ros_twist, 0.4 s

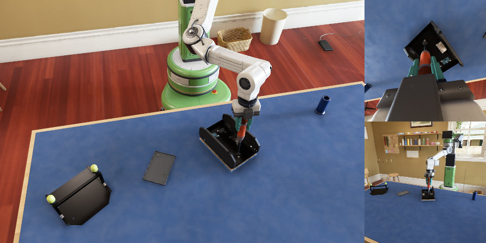R 979 -49 938, 10 0 -99, -10 -100 -1, 30. Base. Camera 1664 -425 1819, -65 13 -75, 19 98 0

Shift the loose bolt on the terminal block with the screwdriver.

twist: {linear: {x: -0.003, y: -0.002, z: -0.003}, angular: {x: 0.00, y: 0.00, z: 0.00}}
gripper: {position: 0.000}
cmd_vel: {linear: {x: 0.000, y: 0.000}, angular: {z: 0.000}}
